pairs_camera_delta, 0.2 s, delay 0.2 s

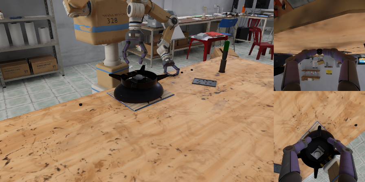R -13 -146 1009, -4 97 22, -99 -7 14, 46, tips 0 -31 146, 0 31 147. L 263 -105 1458, 30 87 -39, 93 -17 33, 12, tips 0 15 130, 0 -14 130. Base. Camera 542, 0 -90 -43

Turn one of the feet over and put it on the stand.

R: position x=+0 y=+0 z=+0 grip=+1 index index_x=+0 index_y=+0 index_z=+0 | L: position x=+0 y=+3 z=+1 rotation rx=+0.1 ry=-0.1 rz=+0.1 grip=-3 thumb thumb_x=+0 thumb_y=-2 thumb_z=-1 index index_x=+0 index_y=+1 index_z=+0 | base forward=+0 left=+0 turn_left=+0.0
